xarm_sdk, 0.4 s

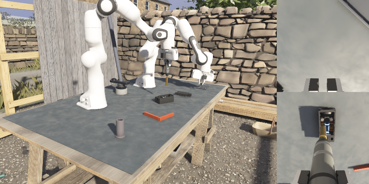R 405 31 286, 1 0 -100, 88 -47 1, 31. L 534 487 71, -11 -19 -98, 76 61 -20, 10. Camera 1057 -1378 490, -52 81 -27, 84 54 2
right.set_servo_cartesian([405.3, 30.6, 285.6, 179.5, -0.5, 61.8])
right.set_gripper_position(324)
left.set_servo_cartesian([534.4, 486.8, 70.7, -168.1, 4.5, 129.6])
left.set_gripper_position(103)

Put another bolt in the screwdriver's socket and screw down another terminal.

right.set_servo_cartesian([405.4, 30.7, 286.3, 179.5, -0.5, 61.8])
right.set_gripper_position(0)
left.set_servo_cartesian([550.5, 571.1, 52.2, -179.0, 0.4, 105.6])
left.set_gripper_position(105)
